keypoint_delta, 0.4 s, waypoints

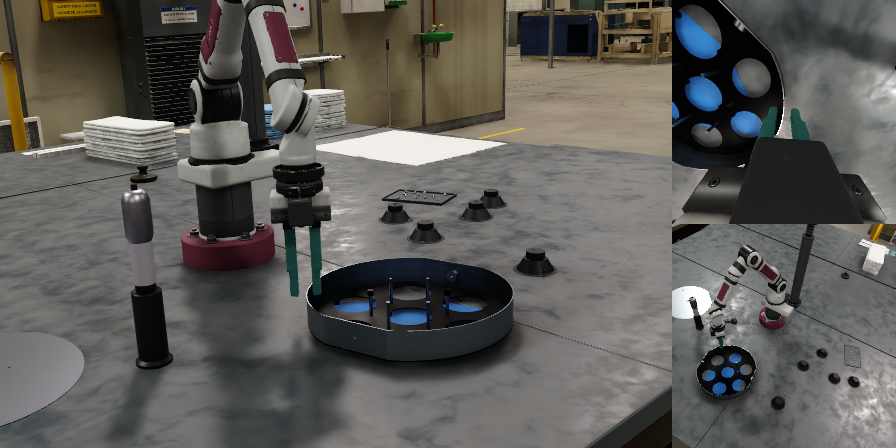R -60 373 1020, 0 100 0, -100 0 -3, 19. Camera 435, -1 27 96, 100 5 0

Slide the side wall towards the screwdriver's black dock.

R500525500500499499500499499
